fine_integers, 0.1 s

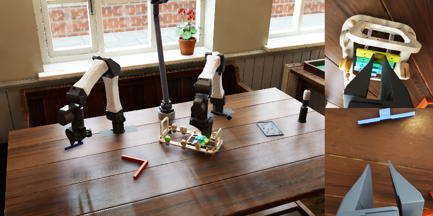R 208 -544 66, 5 -4 -100, -36 93 -6, 34. L 386 76 73, 0 -1 -100, 70 -71 1, 17. Camera 1708 -642 952, -84 30 -44, 34 94 -1
20787,-54378,6623,-5722,30466,-762,3398,38608,7568,7301,29020,11882,2,1698

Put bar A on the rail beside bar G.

16183,-55214,5982,-5199,30730,-374,3398,38607,7569,7308,29023,11886,-1,1534
